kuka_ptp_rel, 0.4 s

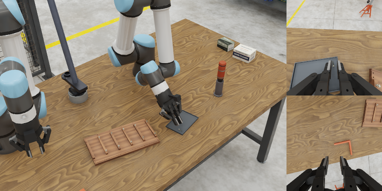R joints -19 -13 108 96 90 -3, 481 -420 301, 1 0 -100, 27 96 0, 30. L joints 13 23 143 207 100 -168, 519 221 62, 67 3 -74, 5 -100 1, 14. Camera 1312 -627 1140, -60 49 -63, 65 76 -2

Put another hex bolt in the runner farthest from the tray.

L: PTP_REL {A1 -0.07, A2 1.37, A3 0.03, A4 1.45, A5 0.01, A6 -0.13}
